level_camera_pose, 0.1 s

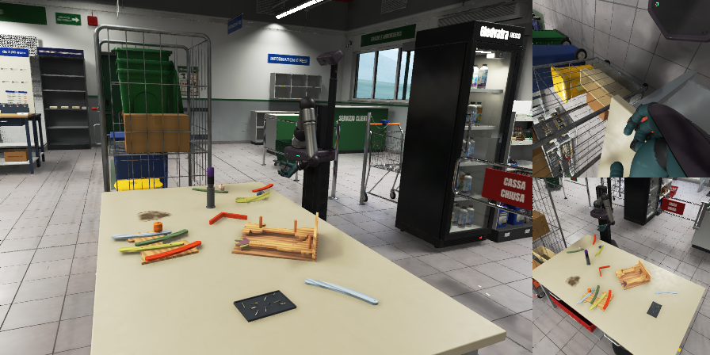R 86 451 2313, -99 -13 6, -9 87 48, 24, tips 17 20 106, 16 74 107, 6 44 74, -10 40 66, -22 39 60. Base. Camera 573, 1 22 98, 100 -3 0
R521613828401487506491587548024t500500500i500500500m500500500r500500500l500500500 B500500500

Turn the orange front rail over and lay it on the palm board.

R520613828400504509507593536025i500499500
